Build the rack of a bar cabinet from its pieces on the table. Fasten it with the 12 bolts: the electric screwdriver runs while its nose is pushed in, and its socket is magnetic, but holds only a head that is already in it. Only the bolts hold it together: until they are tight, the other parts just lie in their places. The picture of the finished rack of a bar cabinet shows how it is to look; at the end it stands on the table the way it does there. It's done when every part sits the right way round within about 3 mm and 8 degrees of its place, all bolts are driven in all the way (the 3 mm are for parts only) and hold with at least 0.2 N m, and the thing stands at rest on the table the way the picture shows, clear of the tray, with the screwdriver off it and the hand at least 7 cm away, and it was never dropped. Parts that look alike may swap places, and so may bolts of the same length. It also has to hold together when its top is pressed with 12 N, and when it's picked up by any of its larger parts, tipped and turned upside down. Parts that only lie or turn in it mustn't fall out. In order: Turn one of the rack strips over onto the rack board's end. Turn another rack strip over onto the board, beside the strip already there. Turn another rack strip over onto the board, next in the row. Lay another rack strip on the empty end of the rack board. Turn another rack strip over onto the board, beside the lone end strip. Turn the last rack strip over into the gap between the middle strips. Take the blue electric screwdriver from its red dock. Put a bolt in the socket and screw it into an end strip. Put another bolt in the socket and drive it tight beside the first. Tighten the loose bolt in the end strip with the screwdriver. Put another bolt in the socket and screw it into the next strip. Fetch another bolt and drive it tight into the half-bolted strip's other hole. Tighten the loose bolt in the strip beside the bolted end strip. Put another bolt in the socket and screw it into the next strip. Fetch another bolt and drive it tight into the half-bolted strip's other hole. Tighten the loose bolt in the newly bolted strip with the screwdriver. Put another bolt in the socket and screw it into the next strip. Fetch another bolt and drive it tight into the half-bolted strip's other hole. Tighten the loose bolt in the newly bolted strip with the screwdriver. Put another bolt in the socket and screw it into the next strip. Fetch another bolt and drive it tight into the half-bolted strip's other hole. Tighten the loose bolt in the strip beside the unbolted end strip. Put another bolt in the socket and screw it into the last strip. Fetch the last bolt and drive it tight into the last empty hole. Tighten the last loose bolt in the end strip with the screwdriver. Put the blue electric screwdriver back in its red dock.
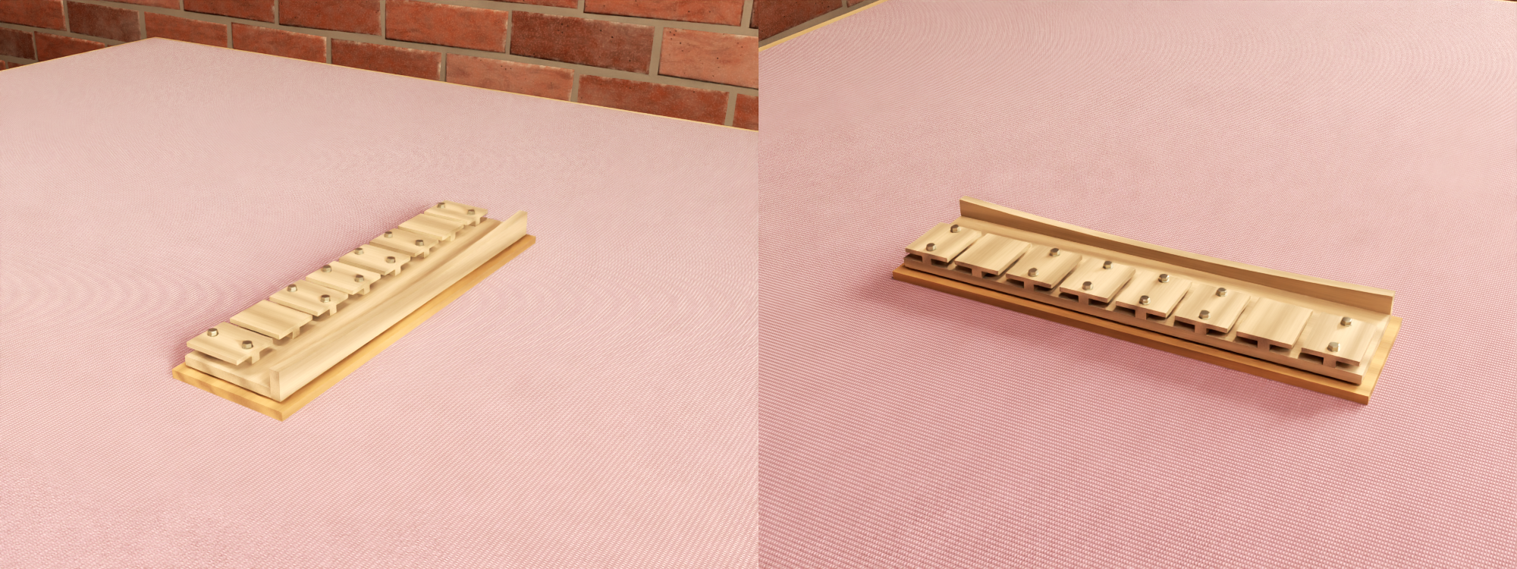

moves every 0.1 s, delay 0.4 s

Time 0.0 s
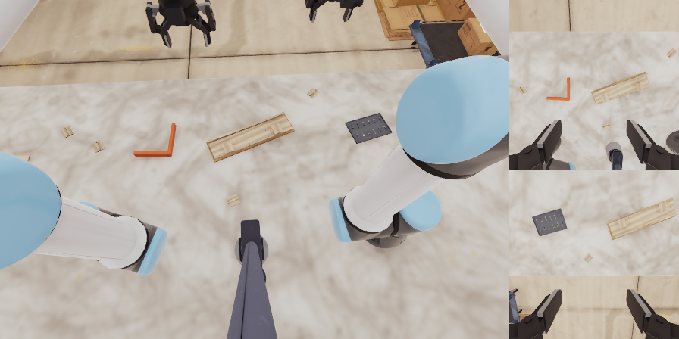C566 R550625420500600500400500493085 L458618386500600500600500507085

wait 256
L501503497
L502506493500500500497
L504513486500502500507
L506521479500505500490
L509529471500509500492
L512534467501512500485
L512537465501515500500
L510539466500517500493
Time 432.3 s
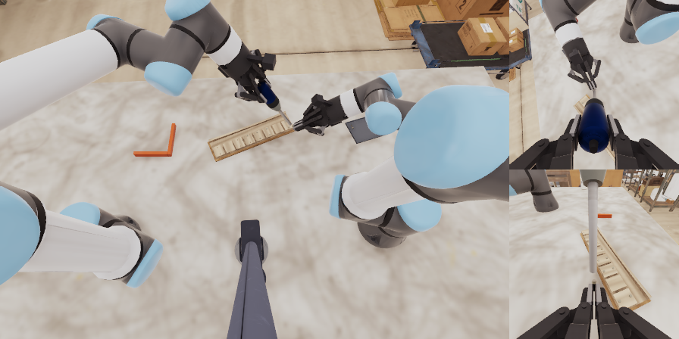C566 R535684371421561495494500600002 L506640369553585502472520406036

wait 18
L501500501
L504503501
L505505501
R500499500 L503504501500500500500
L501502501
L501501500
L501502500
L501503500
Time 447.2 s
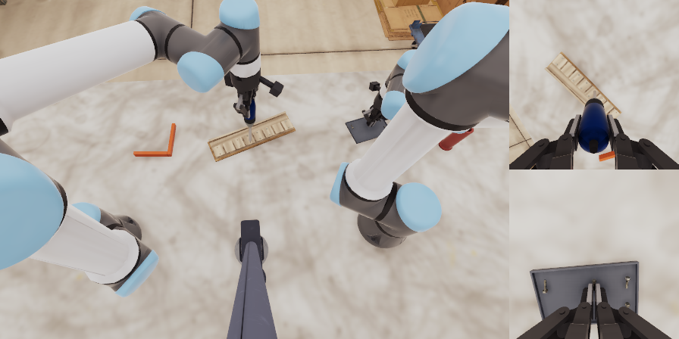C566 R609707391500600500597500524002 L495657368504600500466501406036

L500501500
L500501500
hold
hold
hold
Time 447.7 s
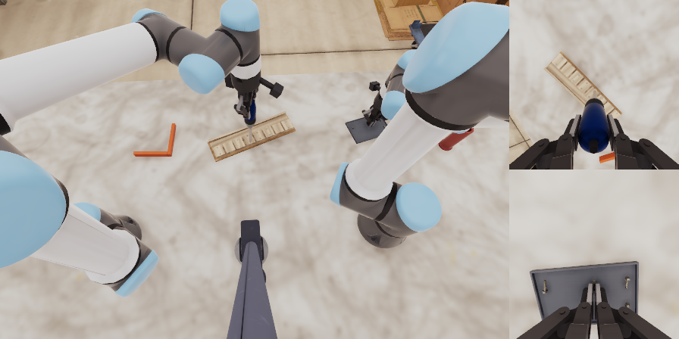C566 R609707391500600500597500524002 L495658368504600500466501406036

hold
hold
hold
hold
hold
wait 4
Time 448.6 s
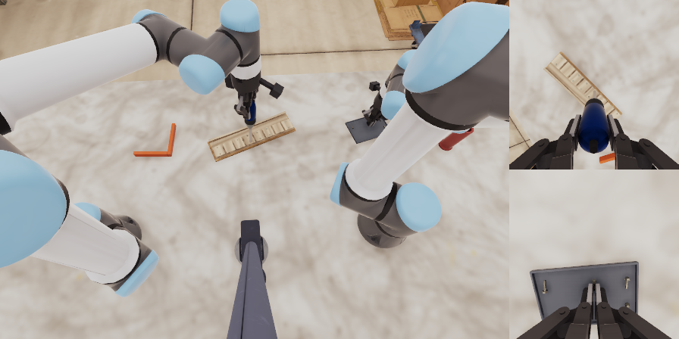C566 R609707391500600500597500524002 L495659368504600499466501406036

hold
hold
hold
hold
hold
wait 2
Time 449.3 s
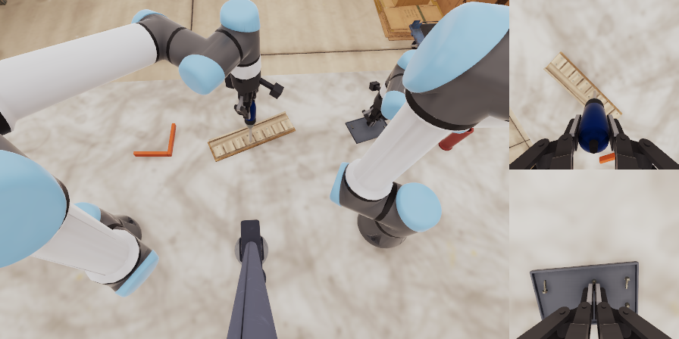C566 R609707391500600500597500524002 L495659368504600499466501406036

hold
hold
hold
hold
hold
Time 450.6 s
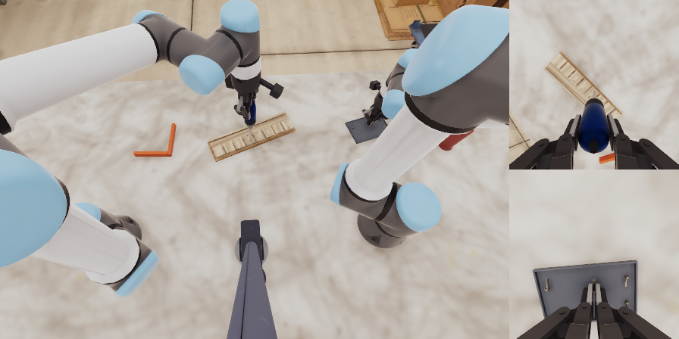C566 R608705391500600500597500524002 L495659368504600499466501406036

R467488492505487509500 L500503500
R464490492506486510500
R465493494507486510500
R465495494507484511500 L499503500
R465496494507483511500
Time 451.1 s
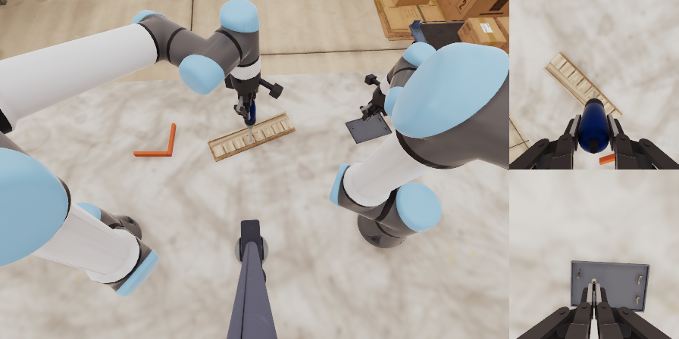C566 R598696389490599507592507539002 L495659369504600499466500406036

R465496494508484511500 L499504500
R464495494508483512500
R465496494508483512500
R465496494508483512500
R466495494507483511500
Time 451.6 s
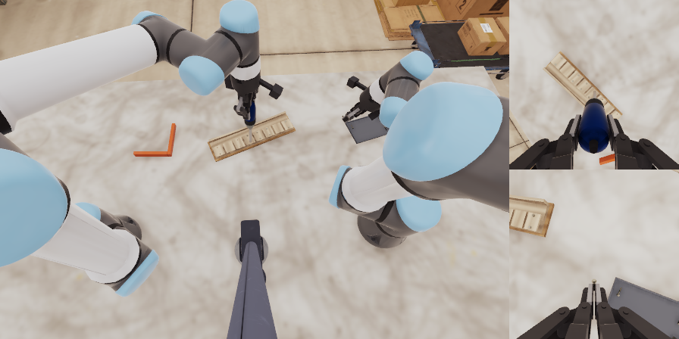C566 R578692385469594513574515565002 L495660368505600499466501406036

R466495493507483511500 L500504500
R466496493508484511500
R465497492508484512500
R466496492507484511500
R466495492507484511500
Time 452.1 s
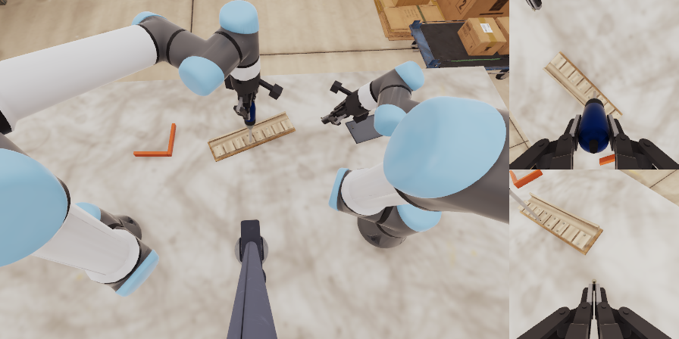C566 R559689381447584513546516587002 L495660368505600499466501406036

R466496493507485511500
R466497493506486510500 L500503499
R467496492505488508500
R471496493505490507500 L500504500
R476497495504492506500
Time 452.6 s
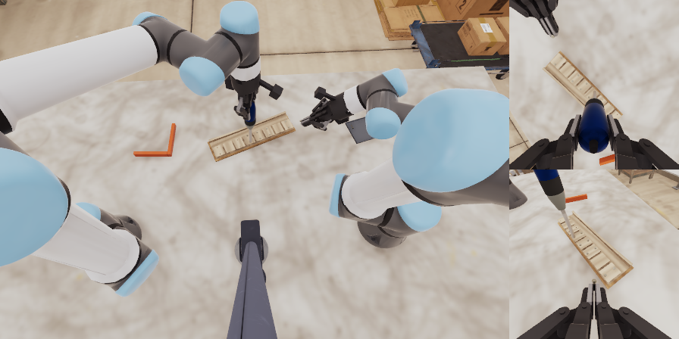C566 R540687377429570505516509598002 L495660368504600499466501406036

R482498497502495504500
R488499498501497503500
R494499499
hold
hold
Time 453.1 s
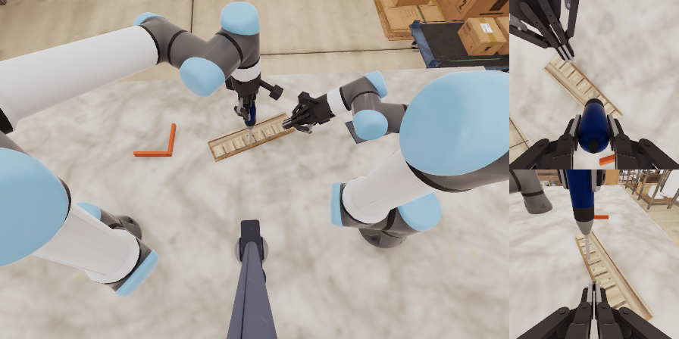C566 R525685373421561496495501600002 L495660368504600499466501406036

R500500500 L500503500
hold
hold
L500504500
hold
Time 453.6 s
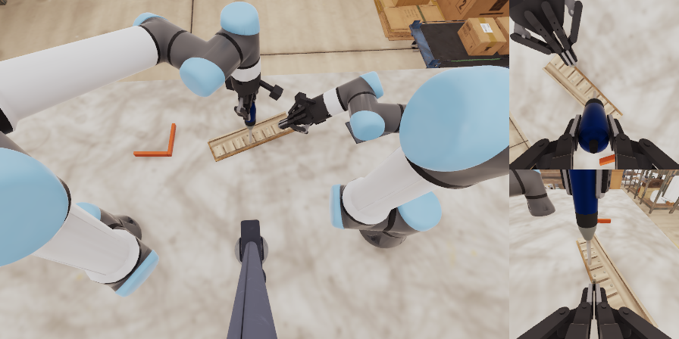C566 R522685373420560495494500600002 L495660368504600499466501406036

hold
hold
L499503500
hold
hold
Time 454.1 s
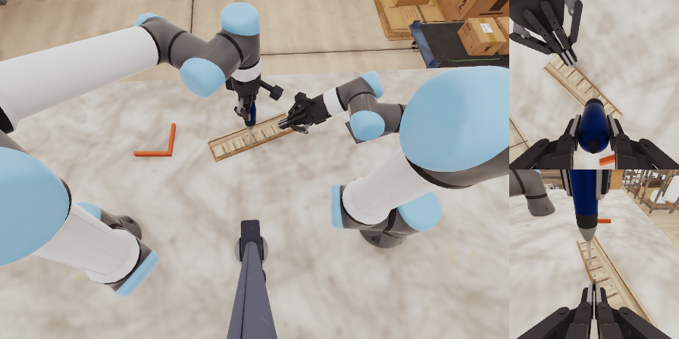C566 R522684373420560495494500600002 L495661368504600499466501406036

hold
hold
L500504500
hold
hold
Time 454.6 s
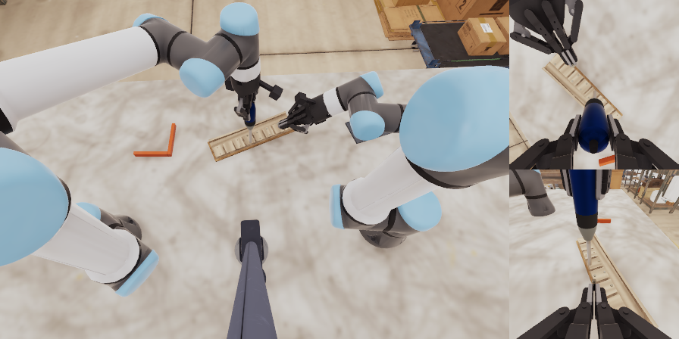C566 R522684373420560495494500600002 L495661368505600499467501406036

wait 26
L499503499
L496500498501500498500
L491499496502500495500
L487500494503500493500
L485502493504500492500
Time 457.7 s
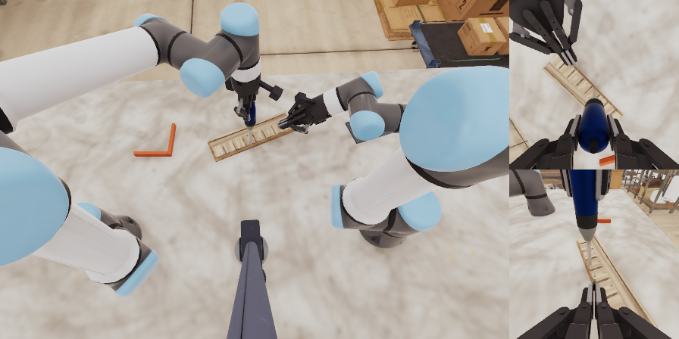C566 R522684373420560495494500600002 L495661368504600499466501406036

L484502493504500491500
L483502492504500491500
L483503491505500491500
L484504492504500491500
L484504493504500491500
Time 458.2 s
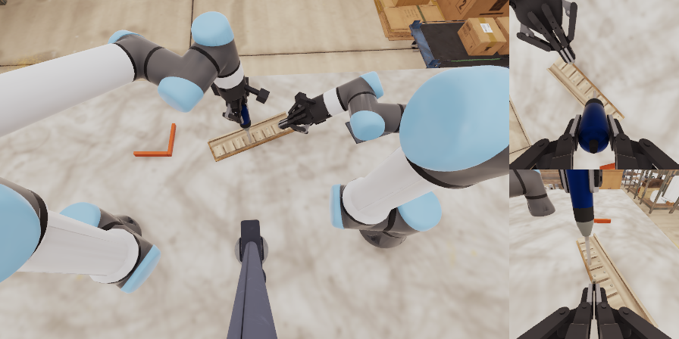C566 R522684373420560495494500600002 L489661366518598505467511406036

L485504493504500492500
L487504494503500493500
L490503496502500494500
L494498498502500496500
L499491501500500501500
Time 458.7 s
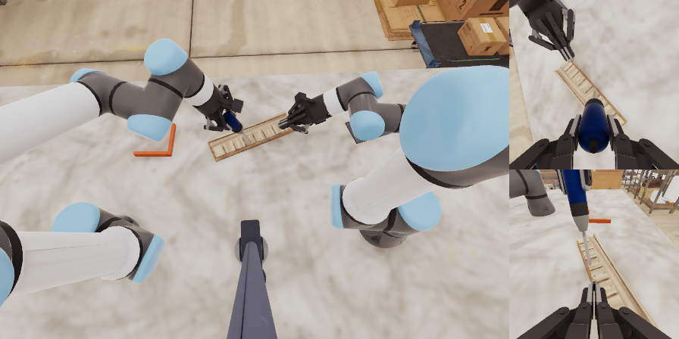C566 R522684373420560495494500600002 L481663362536592514471525408036

L505483507496500508500
L514480515493500514500
L525482523491500519500
L531488527491500521500
L530495526492500519500
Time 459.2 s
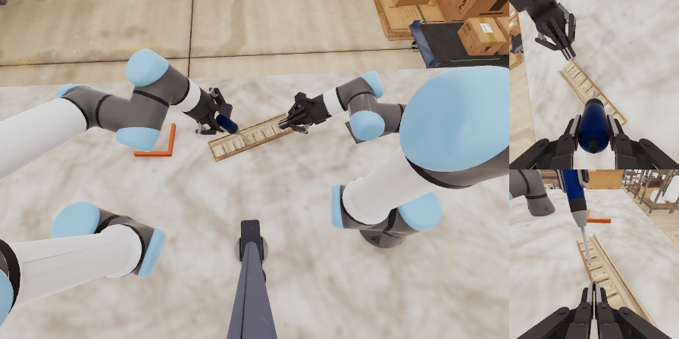C566 R522685373420560495494500600002 L477663360543589517473531409036

L522501520494500513500
L511505511497500506500
R500500500 L503506504
hold
hold
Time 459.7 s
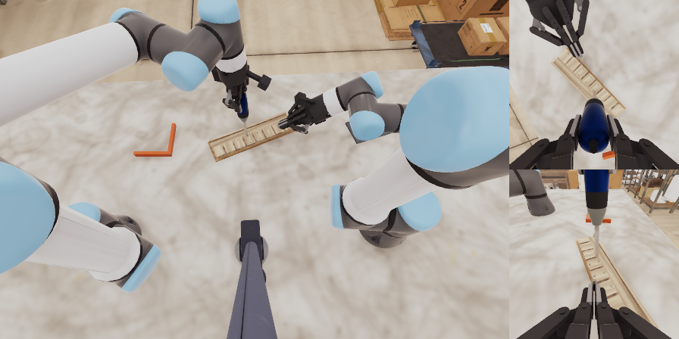C566 R522685373420560495494500600002 L490656373507600501467503406036

L500499499
hold
hold
hold
hold
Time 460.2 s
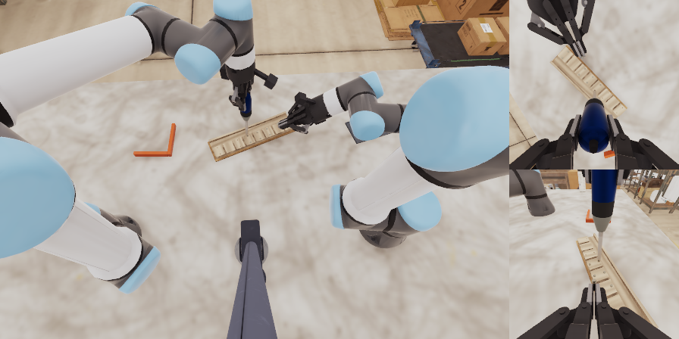C566 R522684373420560495494500600002 L492658375504600500466501406036

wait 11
L501500500
L501502500
L501503500
L501503501
L501502501
L500503500
L500505499
L500506499
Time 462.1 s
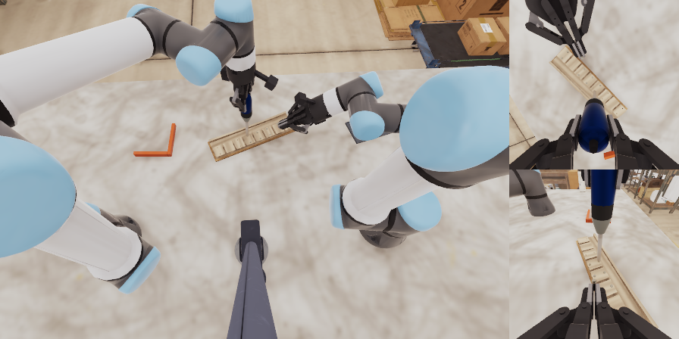C566 R522684373420560495494500600002 L492659374504600499466501406036

L500506499
hold
hold
L499503500
hold
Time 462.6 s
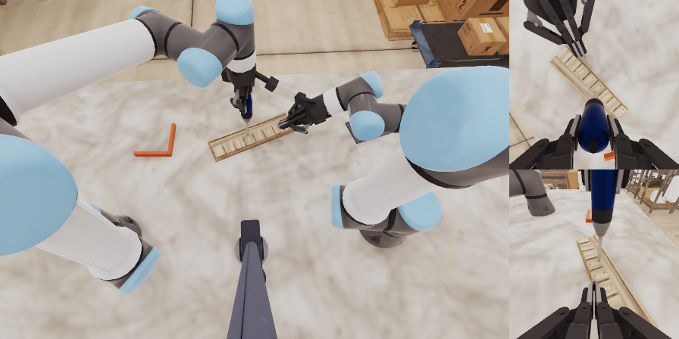C566 R522684373420560495494500600002 L492660375504600500467501406036

hold
L500504500
hold
hold
hold
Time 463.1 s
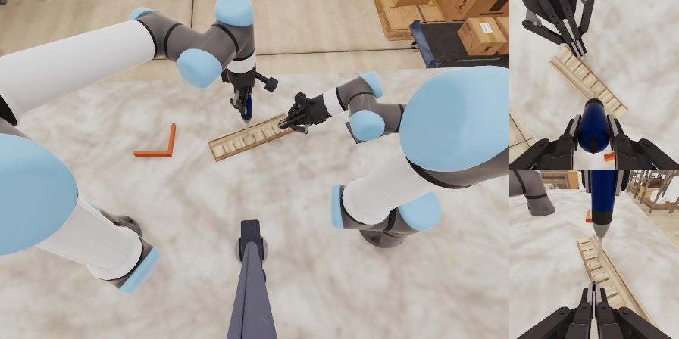C566 R522684373420560495494500600002 L492660375505600499466501406036

hold
hold
hold
L499504500
hold
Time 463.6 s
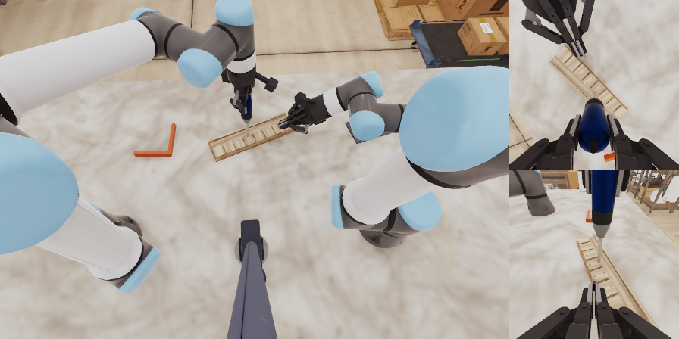C566 R522684373420560495494500600002 L492661375504600499467501406036

L500503500
hold
hold
hold
hold
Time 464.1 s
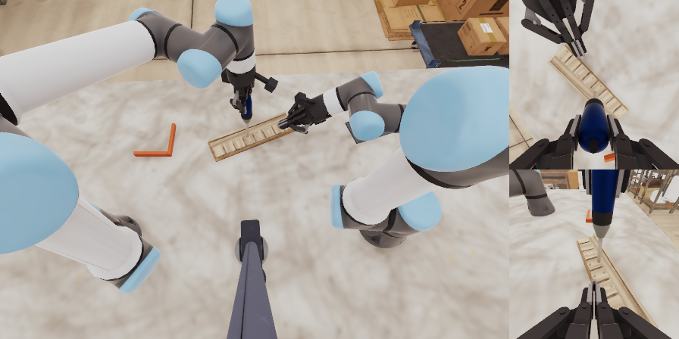C566 R522684373420560495494500600002 L492661375505600499467501406036

hold
L500504499
hold
hold
hold
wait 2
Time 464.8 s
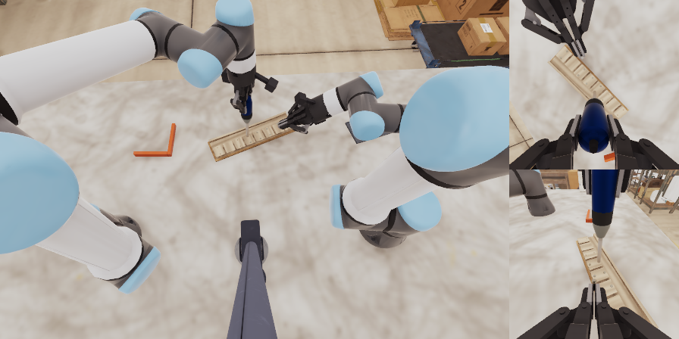C566 R522684373420560495494500600002 L492661375504600499467501406036

hold
hold
hold
hold
hold
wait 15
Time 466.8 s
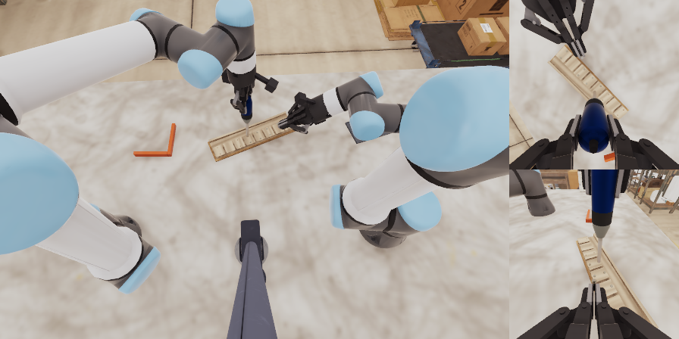C566 R522684373420560495494500600002 L492661375504600499467501406036

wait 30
L499503499
L496501498501500498500
L492499496502500495500
L487500494503500493500
L484501493504500491500
L483502493504500490500
L483503493504500491500
L483504493504500491500
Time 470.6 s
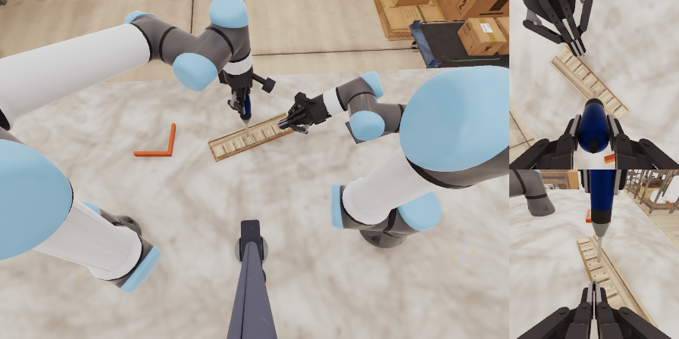C566 R522684373420560495494500600002 L491660374508600501467504406036

L483505493504500491500
L483505493504500491500
L484505493504500492500
L487505494504500493500
L489503495503500494500
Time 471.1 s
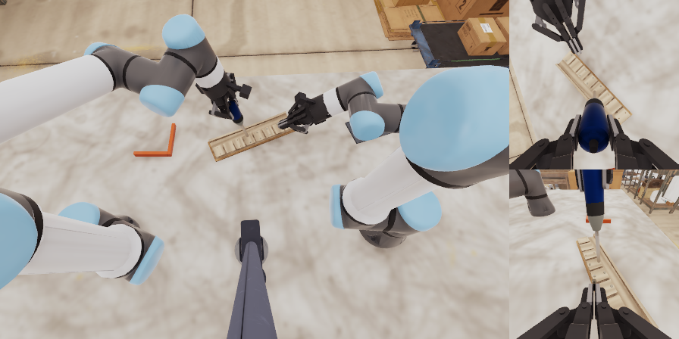C566 R522684373420559495494500600002 L481662370528595510469519407036

L493498496
L497490498
L503480500498500499500
L509471502497501498500
L518468506495501497500
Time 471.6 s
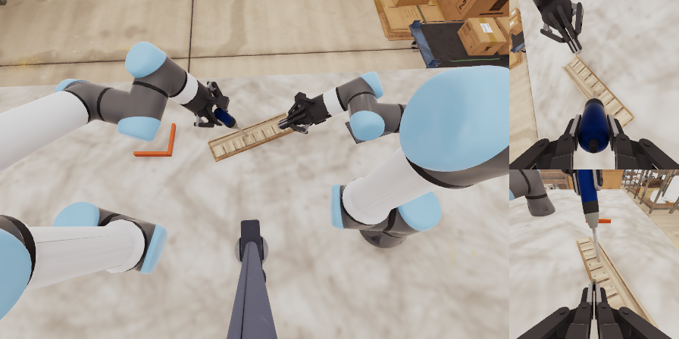C566 R522685373420560495494500600002 L474664366544588517473531409036

L525468509494501496500
L528469509493502495500
L527471508494502495500
L526476507495502496500
L522483504497501497500
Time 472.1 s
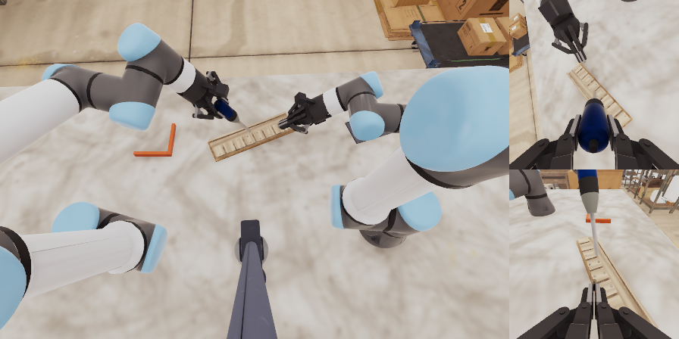C566 R522684373420560495494500600002 L477653367547588513473528408036

L514495502
L508502500
hold
L500500500
hold
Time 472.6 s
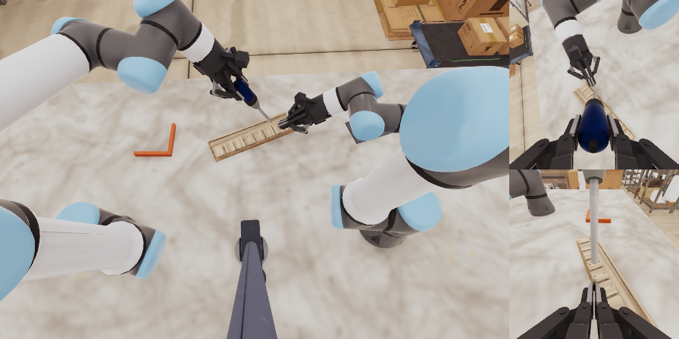C566 R522684373420560495494500600002 L491640371552585502472520406036

hold
hold
hold
hold
hold
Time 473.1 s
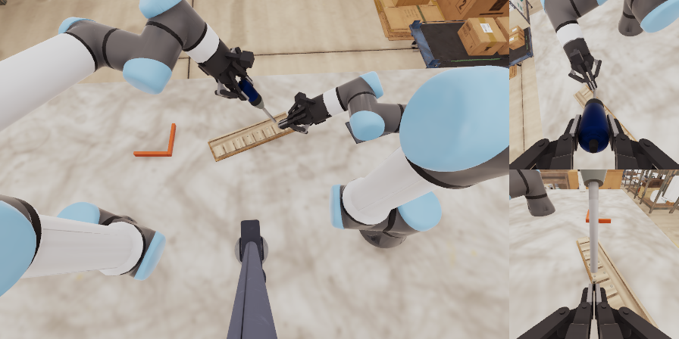C566 R522684373420560495494500600002 L493641371553585503472520406036

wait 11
L501500500
L503503500
L505505500
L504505500
L502503500
L501501500
L501501500
L501502501
L502503501
